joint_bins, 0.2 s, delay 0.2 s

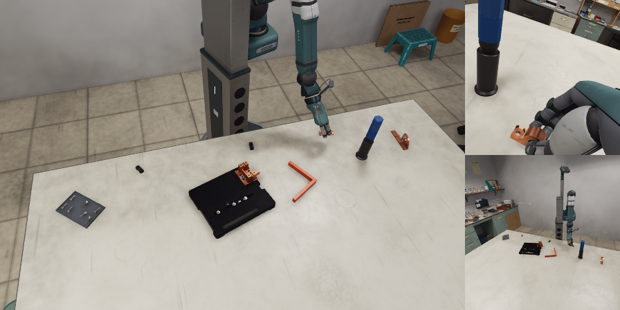R joints 95 44 118 -24 35, 47 -551 63, 33 -19 -92, -52 -85 -1, 10, tips 15 35 124, 24 60 125, 6 61 125. Torso joints 636. Base. Camera -806 -1145 1047, 36 54 -76, 84 -55 0

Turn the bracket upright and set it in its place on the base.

129 130 127 127 128 0 128 128 128 128 128 128 128 128 128 128 128 128 128
